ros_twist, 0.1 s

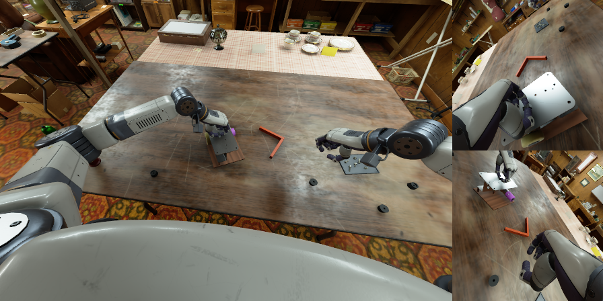R 452 -290 154, 0 0 -100, 77 64 0, 6, tips 18 32 106, 18 62 108, 6 43 74, -10 40 66, -21 39 59. L 527 97 95, -1 0 -100, -44 90 1, 0, tips 18 -37 107, 19 -56 107, 6 -45 63, -10 -43 56, -22 -42 51. Base. Head 8 57. Camera 120 10 620, 54 8 -84, 14 -99 0

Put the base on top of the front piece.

right_twist: {linear: {x: 0.000, y: 0.000, z: 0.000}, angular: {x: 0.00, y: 0.00, z: 0.00}}
right_gripper: {position: 0.007}
right_thumb: {thumb_x: 0.000, thumb_y: 0.000, thumb_z: 0.000}
right_index: {index_x: 0.000, index_y: 0.000, index_z: 0.000}
right_middle: {middle_x: 0.000, middle_y: 0.000, middle_z: 0.000}
right_ring: {ring_x: 0.000, ring_y: 0.000, ring_z: 0.000}
right_little: {little_x: 0.000, little_y: 0.000, little_z: 0.000}
left_twist: {linear: {x: -0.005, y: -0.004, z: -0.001}, angular: {x: 0.00, y: 0.00, z: 0.00}}
left_gripper: {position: 0.000}
left_thumb: {thumb_x: 0.000, thumb_y: 0.000, thumb_z: 0.000}
left_index: {index_x: 0.000, index_y: 0.000, index_z: 0.000}
left_middle: {middle_x: 0.000, middle_y: 0.000, middle_z: 0.000}
left_ring: {ring_x: 0.000, ring_y: 0.000, ring_z: 0.000}
left_little: {little_x: 0.000, little_y: 0.000, little_z: 0.000}
cmd_vel: {linear: {x: 0.000, y: 0.000}, angular: {z: 0.00}}
head: {pan: 0.00, tilt: 0.00}
